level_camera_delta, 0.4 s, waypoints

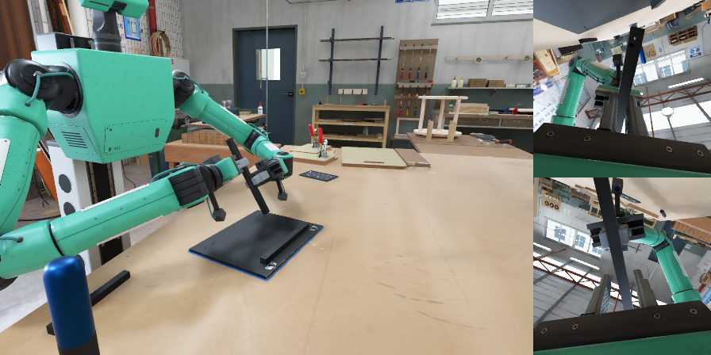R -75 205 831, 44 0 90, -78 50 38, 34. L -38 254 841, -44 1 -90, 77 -50 -38, 14. Base. Camera 391, 0 28 96, 100 0 0

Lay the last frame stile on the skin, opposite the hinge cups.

R507500511499500500503 L500500500500500500486 B500500500
